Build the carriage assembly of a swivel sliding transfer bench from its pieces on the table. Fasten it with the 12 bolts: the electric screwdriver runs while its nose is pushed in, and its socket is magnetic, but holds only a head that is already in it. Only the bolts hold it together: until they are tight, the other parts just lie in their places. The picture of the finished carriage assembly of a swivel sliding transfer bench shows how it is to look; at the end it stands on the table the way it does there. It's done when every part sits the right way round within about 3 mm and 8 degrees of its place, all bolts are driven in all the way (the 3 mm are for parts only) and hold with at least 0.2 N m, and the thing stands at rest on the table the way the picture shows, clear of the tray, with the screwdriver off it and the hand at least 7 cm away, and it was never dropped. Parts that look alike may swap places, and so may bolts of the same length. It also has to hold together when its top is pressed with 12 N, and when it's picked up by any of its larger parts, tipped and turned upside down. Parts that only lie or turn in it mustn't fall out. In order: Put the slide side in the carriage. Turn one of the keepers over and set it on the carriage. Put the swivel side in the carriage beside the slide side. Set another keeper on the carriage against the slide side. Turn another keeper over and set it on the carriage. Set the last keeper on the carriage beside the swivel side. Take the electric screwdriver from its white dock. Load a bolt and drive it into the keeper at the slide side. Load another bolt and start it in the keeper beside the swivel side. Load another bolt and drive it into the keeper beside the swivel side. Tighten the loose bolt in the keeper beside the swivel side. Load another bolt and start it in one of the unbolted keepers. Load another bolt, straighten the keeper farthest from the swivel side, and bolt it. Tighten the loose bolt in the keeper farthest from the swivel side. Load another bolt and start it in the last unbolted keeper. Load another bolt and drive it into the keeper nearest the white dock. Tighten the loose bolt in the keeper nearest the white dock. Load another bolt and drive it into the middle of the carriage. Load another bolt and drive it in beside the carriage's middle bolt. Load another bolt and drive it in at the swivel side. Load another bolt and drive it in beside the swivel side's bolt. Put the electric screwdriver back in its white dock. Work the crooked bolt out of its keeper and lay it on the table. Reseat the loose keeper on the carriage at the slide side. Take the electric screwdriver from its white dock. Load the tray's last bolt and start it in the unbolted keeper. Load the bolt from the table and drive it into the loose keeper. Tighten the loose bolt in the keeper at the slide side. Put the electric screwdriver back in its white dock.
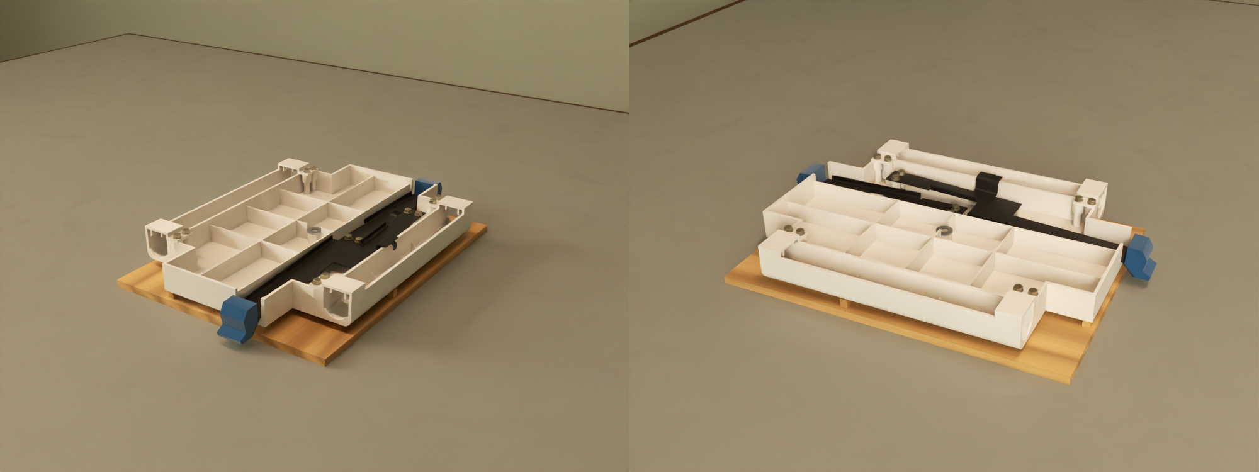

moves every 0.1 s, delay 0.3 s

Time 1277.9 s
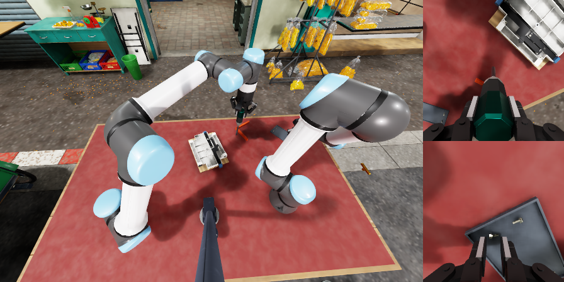C557 R645707400497599516403501475019 L539638383500600498411501545033

R499500499499482500500
R499500499499483500500
R499500499500483500500
R499500499500482500500
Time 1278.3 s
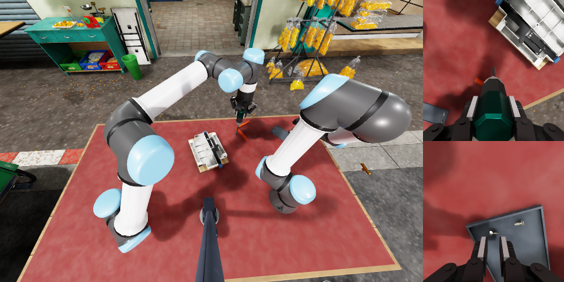C557 R644707400494599515412502453015 L539638382500600498411501545033

R499500500500482501500
R499500500500483501503
R500500499499483500503
R500500499499482500493
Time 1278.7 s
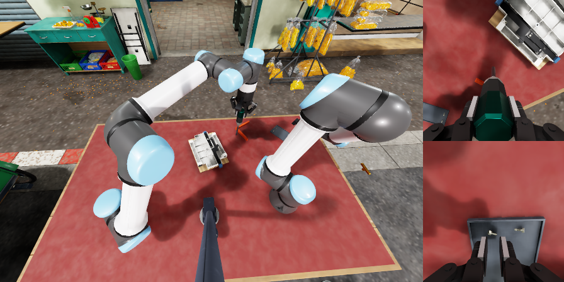C557 R644707399490599512428501431014 L539638383500600498411501545033

R499500499500482500500
R499500500500483500500
R499500500500483500500
R499500499500482500500
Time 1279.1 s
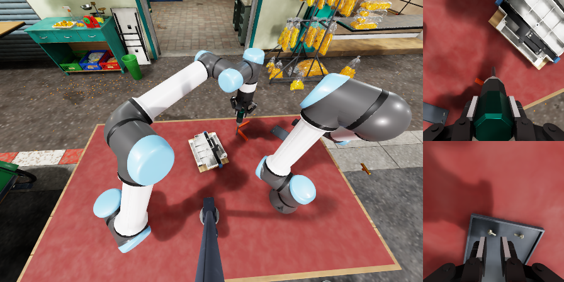C557 R644707399487599509449501414012 L539638382500600498411501545033

R499500499500482500500
R499500500499483500500
R499499499499483500503
R499499499500482500503
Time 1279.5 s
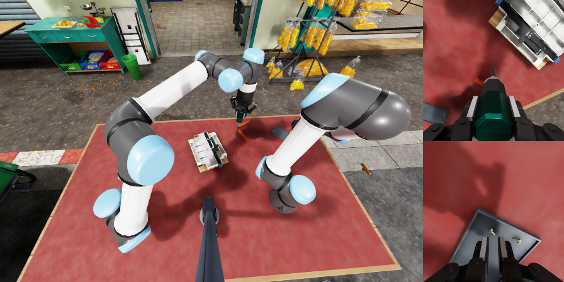C557 R643707399485599505477501403011 L539638383500600498411501545033

R499499500500483500494
R499500499500483500500
R500500499500486500500
R500500499500490500500
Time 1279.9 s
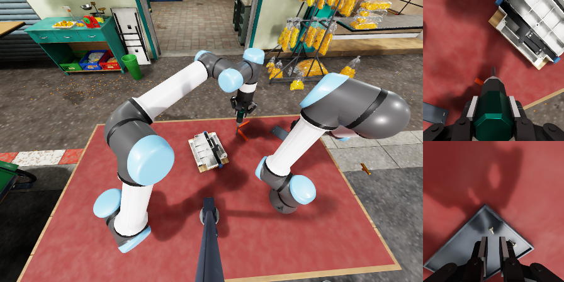C557 R643707399485599501500501400014 L539638383500600498411501545033

R500500500500495500500
hold
hold
hold
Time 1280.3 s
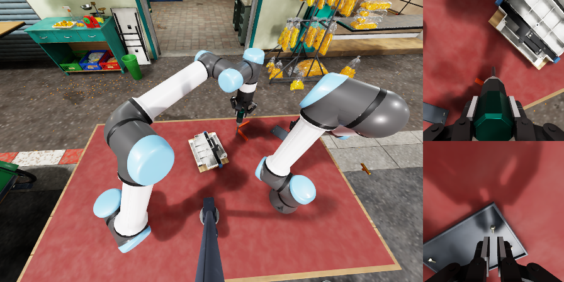C557 R643707398485599498519501402009 L539638382500600498411501545033

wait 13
R500502500499500500500
R501504500
R501506500500499501500
R500506500
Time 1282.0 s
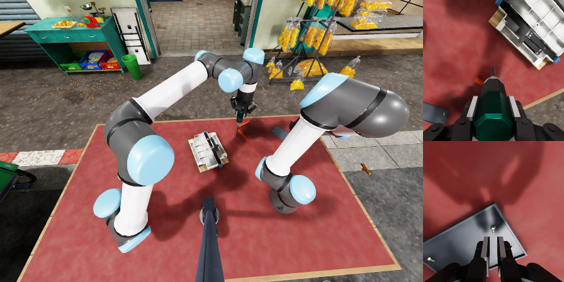C557 R643708398485599497519500402009 L539638383500600498411501545033

R500506500500500500500
R500503501
R500502500
R500502500
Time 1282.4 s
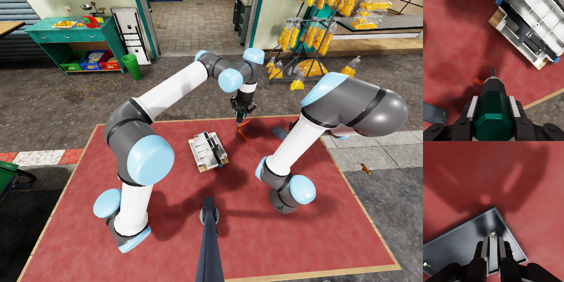C557 R643710399484599497520500402009 L539638382500600498411501545033

R500503500
R500503500500500500495
R500503500500500500495
R500503500500500500495
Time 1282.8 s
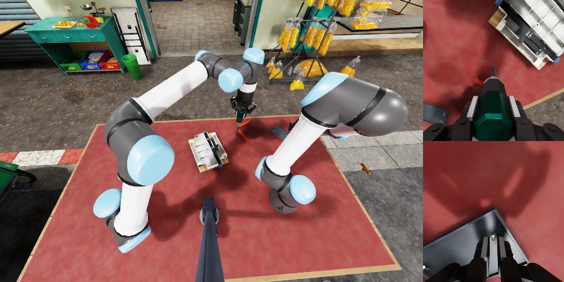C557 R643711399484599497520500402009 L539638382500600498411501545033

R500500500
R500501500
R500504500
hold
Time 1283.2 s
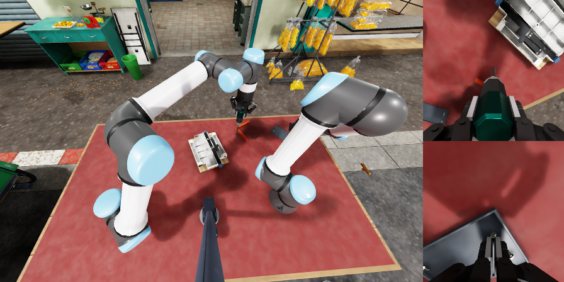C557 R643711399485599497520500402002 L539638383500600498411501545033

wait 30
R500503500
R500498500
R500491500
R499478499499501500500
R495470498498503500500
R488472499495507500500
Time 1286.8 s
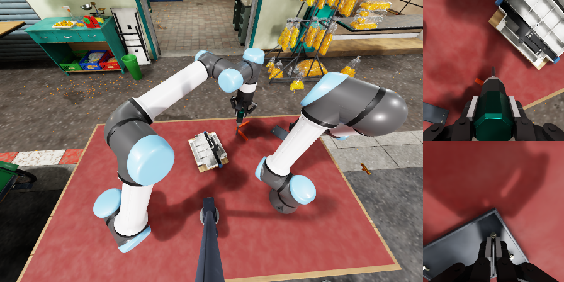C557 R643710399485599497520500402002 L539638382500600498411501545033

R480482499491512500500
R477490500490514500500
R477495500490514500500
R477498500489515500500
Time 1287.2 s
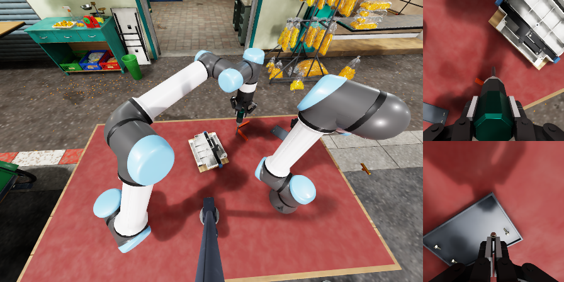C557 R639699398485599493512495401002 L539638383500600498411501545033

R477499499489515500500
R476498499490515500500
R476498498490515500500
R476497499490514499500
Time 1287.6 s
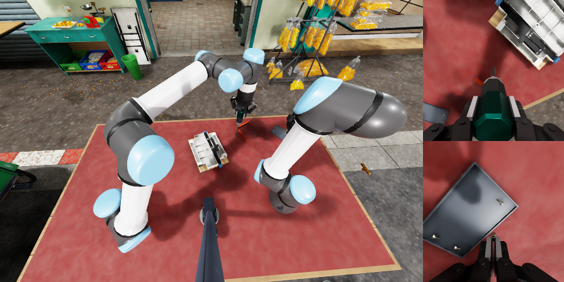C557 R629697398482597482489479403002 L539638382500600498411501545033

R476497500490514499500
R476498499489514499500
R476498498489514498500
R476498498489514497500
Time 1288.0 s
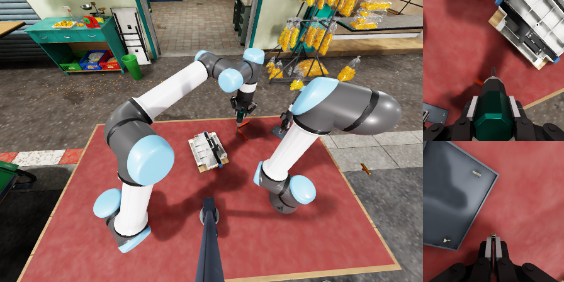C557 R617696397478593470465464413002 L539638382500600498411501545033

R477498499489514497500
R476499499489514497500
R476498499489513497500
R477498499489513496500
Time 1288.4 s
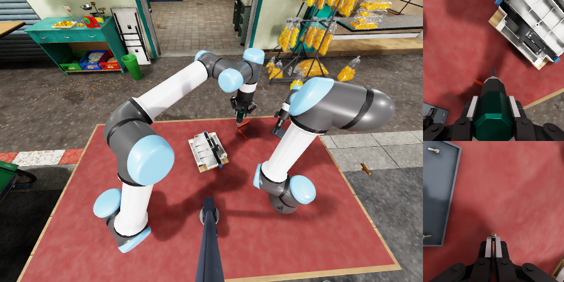C557 R608695397475589461449454428002 L539638383500600498411501545033

R476498499488513496500
R476497499488512496500
R476498499488512495500
R476498499488512494500
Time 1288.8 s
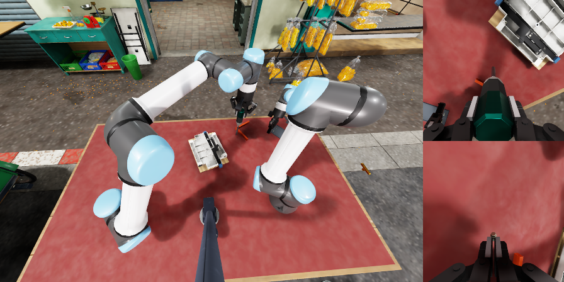C557 R595694396471582451431446452002 L539638382500600498411501545033

R478499499488511494500
R478499499488511494500
R477498499488511494500
R477498499488511494500
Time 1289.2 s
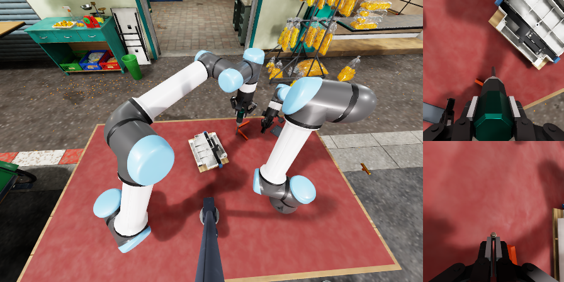C557 R586693396469576443420446472002 L539638382500600498411501545033

R476499499488511493500
R477499499487510492500
R476499499487509492500
R476498499487509492500
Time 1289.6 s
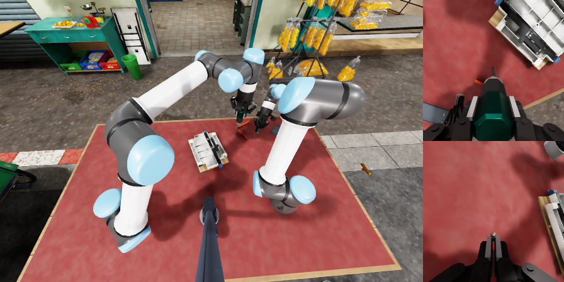C557 R576692396466568435413452496002 L539638383500600498411501545033

R477498499487509492500
R477498499488509492500
R476498499487509491500
R475497500487509491500
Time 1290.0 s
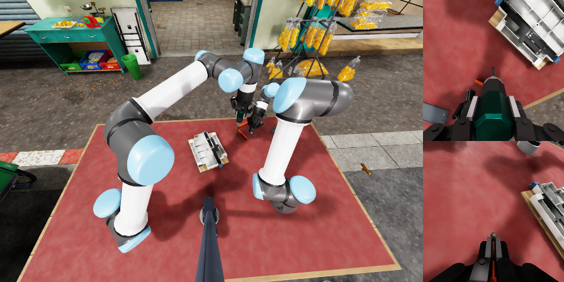C557 R565692395464559427408465517002 L539638382500600498411501545033

R476498500487508492500
R475498497487508492500
R474498492487508492500
R477498485491506494500
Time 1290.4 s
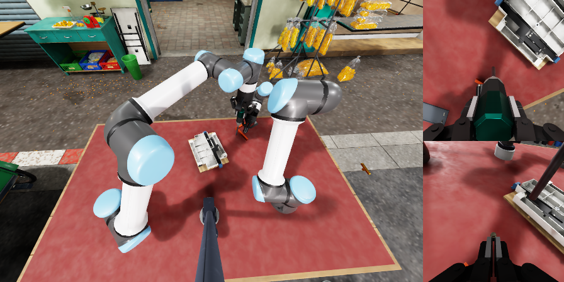C557 R553691395462548421408485536002 L539638382500600498411501545033

R482499479495504497500
R487499480
R491499485
R496499492
